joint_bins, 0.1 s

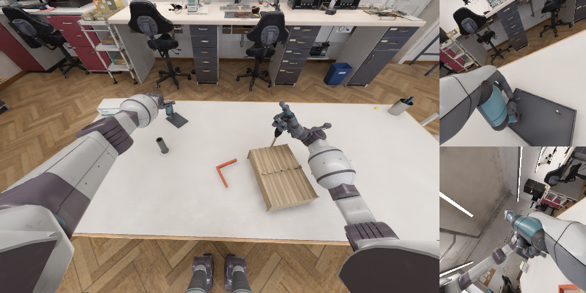R joints 25 33 -12 81 144 -81 0, 569 -225 305, -55 79 28, 84 52 17, 0, tips 86 116 98, 31 46 91, 7 37 75. L joints 71 24 -67 27 62 -34 18, 947 374 14, 0 -9 -100, -98 -19 1, 1, tips 24 -42 133, 27 -74 135, 9 -54 93. Torso joints 553. Base. Camera 121 2 763, 59 1 -81, 2 -100 0

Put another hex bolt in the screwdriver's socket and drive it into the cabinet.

128 128 128 128 128 128 128 0 128 128 128 128 128 128 128 128 128 128 128 128 128 128 128 128 3 128 128 128 128 128 128 128 128 128 128 128 128 128
